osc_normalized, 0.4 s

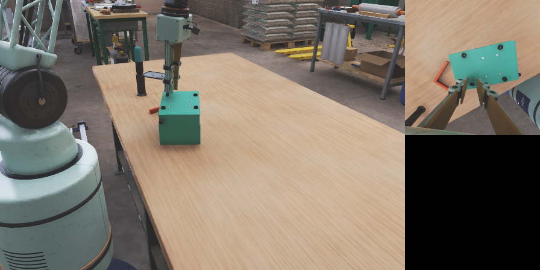R 444 -282 168, 2 10 -99, -96 27 0, 29. Base. Camera -652 -447 538, 89 4 -46, 5 -100 0

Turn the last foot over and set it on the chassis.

[0.003, 0.001, -0.026, 0.027, -0.014, 0.000, 0.67, 0.000, 0.000, 0.000]
